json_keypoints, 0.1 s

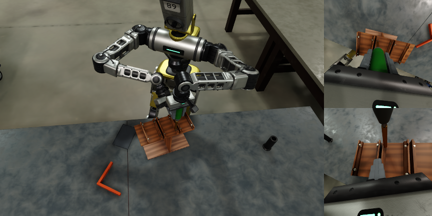R 396 113 980, 40 60 -69, 84 -54 1, 0. L 454 146 1087, 0 -1 -100, 66 -75 0, 33. Base. Camera 1042 269 1880, -59 -20 -78, -36 93 3
{"right": {"points": [348.6, 40.7, 1063.6, 387.6, 118.2, 980.2, 404.4, 107.3, 980.3]}, "left": {"points": [454.5, 147.0, 1206.8, 471.7, 125.9, 1087.0, 436.3, 165.8, 1086.7]}, "base": [0.0, 0.0, 0.000]}

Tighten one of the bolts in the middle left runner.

{"right": {"points": [349.8, 40.9, 1059.0, 388.1, 117.4, 974.2, 404.8, 106.5, 974.3]}, "left": {"points": [456.3, 147.4, 1201.0, 462.6, 139.7, 1081.0, 449.3, 154.6, 1081.0]}, "base": [0.0, 0.1, 0.000]}
